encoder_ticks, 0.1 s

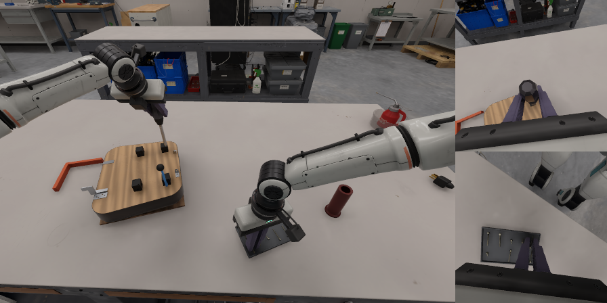R joints 97 18 -126 100 95 -51 -126, 407 -59 16, -3 8 -100, -39 92 9, 9. L joints 88 33 -83 66 65 -64 37, 738 251 231, 61 0 -79, 0 -100 0, 31. Torso joints 353. Base. Camera 153 2 571, 76 2 -65, 3 -100 0
3154,2249,612,3181,3132,1467,615,9,3050,2428,1107,2801,2784,1321,2464,31,353,0,0,2048

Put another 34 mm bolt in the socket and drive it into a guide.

3160,2217,603,3177,3117,1448,651,10,3045,2426,1105,2798,2783,1325,2465,21,353,0,0,2048
